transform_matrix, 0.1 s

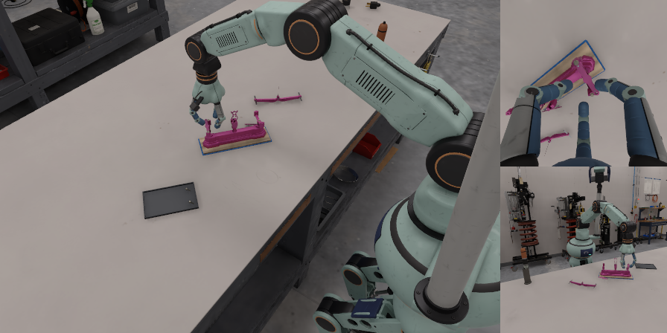R 635 4 90, 0 0 -100, 97 -22 0, 40, tips 0 -27 146, 24 14 146, -24 14 146. Base. Camera -14 649 836, 42 -54 -73, -79 -61 -1
matrix: 0.223 0.975 -0.001 0.635 0.975 -0.223 -0.003 0.004 -0.004 -0.001 -1.000 0.090; gripper: 0.040; thumb: 0.000 -0.027 0.146; index: 0.024 0.014 0.146; middle: -0.024 0.014 0.146
base: 0.000 0.000 0.000

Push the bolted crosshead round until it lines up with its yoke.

matrix: 0.236 0.972 -0.001 0.634 0.972 -0.236 -0.003 0.003 -0.004 -0.001 -1.000 0.090; thumb: 0.000 -0.028 0.146; index: 0.024 0.013 0.147
